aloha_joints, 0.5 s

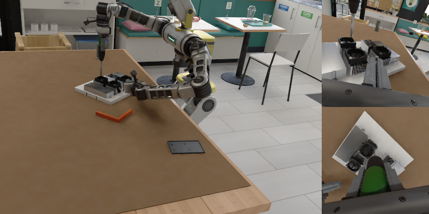R joints 107 23 -89 81 -76 100 -121, 482 -89 241, 1 0 -100, 0 -100 0, 37. L joints 57 64 -83 107 -14 45 -107, 381 99 110, 0 -99 -14, -100 0 0, 2. Torso joints 318. Base. Camera 946 1704 818, -39 -81 -44, -92 38 11
[0.993, 1.125, -1.452, 1.859, -0.251, 0.793, -1.867, 0.02, 1.869, 0.406, -1.553, 1.410, -1.322, 1.742, -2.109, 0.34, 0.318, 0.000, 0.000, 0.000]

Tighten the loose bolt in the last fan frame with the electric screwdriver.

[0.994, 1.125, -1.452, 1.859, -0.251, 0.793, -1.866, 0.04, 1.863, 0.417, -1.555, 1.426, -1.326, 1.734, -2.105, 0.00, 0.318, 0.000, 0.000, 0.000]
